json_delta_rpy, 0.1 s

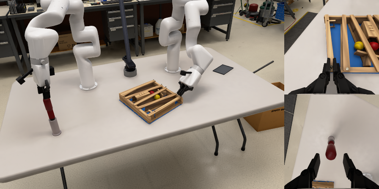R 501 -566 261, 5 -13 -99, -93 -37 0, 58. L 498 175 86, 23 -75 -62, -96 -30 0, 6. Camera 1566 -414 833, -81 26 -53, 33 94 -4

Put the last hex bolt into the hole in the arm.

{"left": {"position": {"x": 0.2, "y": 0.9, "z": -0.2}, "rotation": {"roll": -0.7, "pitch": -0.3, "yaw": 0.0}, "grip": 0.00}}
